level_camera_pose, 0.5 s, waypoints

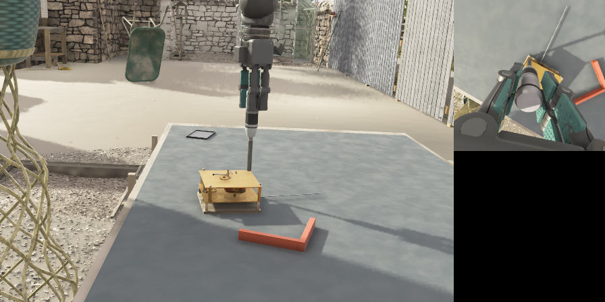R 72 193 1188, 1 100 0, 37 0 -93, 30. Camera 428, 1 26 97, 100 -5 0
R518548547501600500537500407030

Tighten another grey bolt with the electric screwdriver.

R518547547500600500537500407010
